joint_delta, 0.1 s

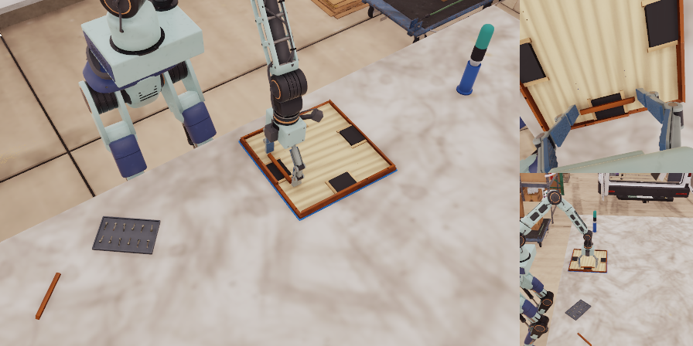R joints -41 51 -26 103 34 35 87, 490 163 24, -1 -3 -100, 100 -6 0, 122. Torso joints 355. Base. Camera 1208 -375 1099, -53 34 -78, 56 83 -1

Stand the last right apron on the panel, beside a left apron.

R503504504499503495498500 B500500500
